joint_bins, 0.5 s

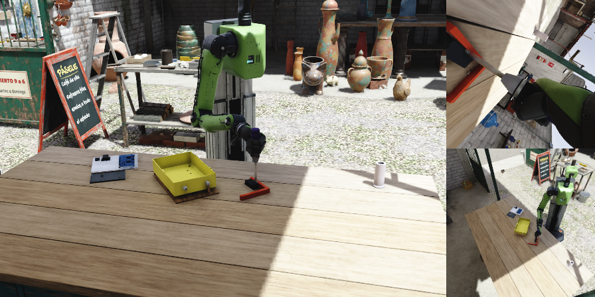R joints -1 17 108 -29 -74, 583 -299 932, 75 -64 -14, 63 76 -14, 0, tips 36 65 101, 19 35 72, 5 34 71, -9 30 67. Torso joints 717. Base. Camera 1954 -1181 1590, -82 45 -37, 49 87 -3

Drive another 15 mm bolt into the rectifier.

127 127 130 126 127 0 127 128 129 128 127 128 128 128 128 128 128 128 128 128 128 128
